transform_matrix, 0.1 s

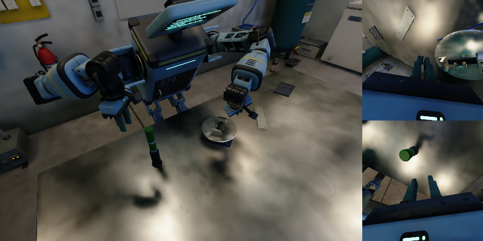R 413 -370 267, 0 0 -100, 72 -69 0, 28. L 475 126 133, -28 52 -81, -23 -85 -47, 8. Base. Camera 894 -411 674, -65 35 -68, 52 85 -5
right matrix: 0.695 0.719 0.000 0.413 0.719 -0.695 -0.003 -0.370 -0.002 0.003 -1.000 0.267; gripper: 0.028
left matrix: 0.932 -0.229 -0.282 0.475 -0.052 -0.852 0.521 0.126 -0.360 -0.471 -0.805 0.133; gripper: 0.008
base: 0.000 0.000 0.000

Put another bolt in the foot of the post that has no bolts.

right matrix: 0.695 0.719 0.001 0.413 0.719 -0.695 -0.003 -0.370 -0.001 0.002 -1.000 0.267
left matrix: 0.842 -0.437 -0.315 0.477 -0.251 -0.836 0.488 0.076 -0.477 -0.332 -0.814 0.133; gripper: 0.000
